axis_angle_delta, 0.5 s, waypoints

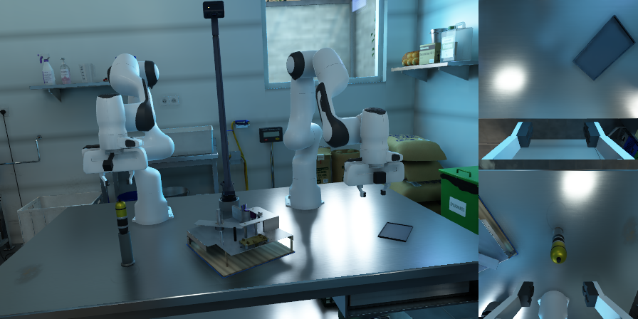R 471 -386 293, 8 -1 -100, 0 -100 1, 58. L 522 470 190, 0 0 -100, 0 100 0, 60. Camera 1630 -83 572, -98 9 -20, 10 99 -6

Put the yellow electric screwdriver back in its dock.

done
